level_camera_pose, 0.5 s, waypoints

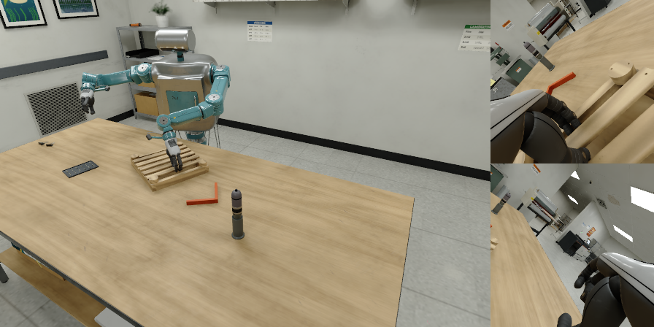R -782 497 1408, 7 91 -42, 15 -42 -89, 28, tips 16 17 106, 16 76 108, 7 44 74. L -348 710 1240, 3 100 -4, -58 5 81, 29, tips 15 -25 124, 24 -70 125, 7 -69 125. Base. Camera 761, -1 49 87, 100 2 0
R304624602507591458515458411028t500500500i500500500m500500500 L413678560503600496442505581029t500500500i500500500m500500500 B500500500

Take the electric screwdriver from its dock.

R304624602507591458515458411027m500500499 L413673560503600496442505581032t500503500m500499500
